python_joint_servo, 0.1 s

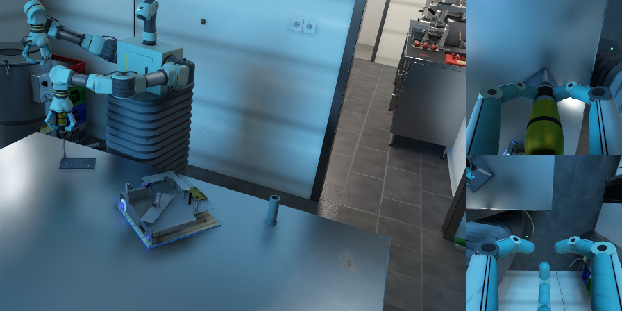R joints 120 70 -88 116 -125 147 -78, 356 -371 348, 0 0 -100, -34 -94 0, 36, tips 0 -26 133, 23 13 133, -22 13 133. L joints 92 -2 -93 80 -123 104 -95, 490 -96 149, 4 0 -100, -81 -59 -3, 28, tips 0 22 132, 19 -8 132, -21 -10 132. Torso joints 327. Base. Camera 1734 1352 1025, -80 -39 -46, -49 86 11
right.servo_j([2.096, 1.220, -1.528, 2.029, -2.183, 2.566, -1.362])
right.gripper.move(0.036)
right.move_thumb(0.000, -0.026, 0.133)
right.move_index(0.023, 0.013, 0.133)
right.move_middle(-0.022, 0.013, 0.133)
left.servo_j([1.603, -0.027, -1.628, 1.395, -2.143, 1.823, -1.661])
left.gripper.move(0.028)
left.move_thumb(0.000, 0.022, 0.132)
left.move_index(0.019, -0.008, 0.132)
left.move_middle(-0.021, -0.010, 0.132)
torso.move(0.327)
base.move(0.000, 0.000, 0.000)

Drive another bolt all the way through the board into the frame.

right.servo_j([2.097, 1.220, -1.528, 2.030, -2.183, 2.566, -1.361])
right.move_index(0.023, 0.014, 0.133)
left.servo_j([1.611, -0.015, -1.613, 1.407, -2.144, 1.839, -1.602])
left.gripper.move(0.013)
left.move_thumb(0.000, 0.005, 0.120)
left.move_index(-0.002, 0.004, 0.114)
left.move_middle(0.000, 0.002, 0.116)
